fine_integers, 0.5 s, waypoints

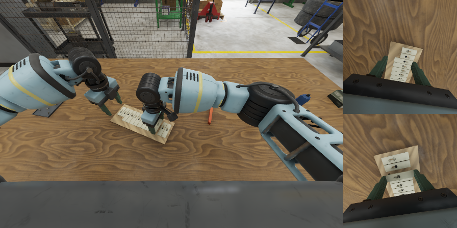R 458 62 807, -1 0 -100, -92 39 0, 72. L 521 255 851, 0 0 -100, 92 -39 0, 63. Base. Head 0 55. Camera 203 1 1250, 57 0 -82, 0 -100 0
45777,6246,80726,17259,-26177,-28,7153,52078,25519,85138,26205,17307,6,6297,0,0,0,-11,9591

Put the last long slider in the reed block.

46023,6325,79629,17312,-26230,-64,6772,52065,25478,85172,26195,17305,14,6297,3,-12,-1,-15,9590
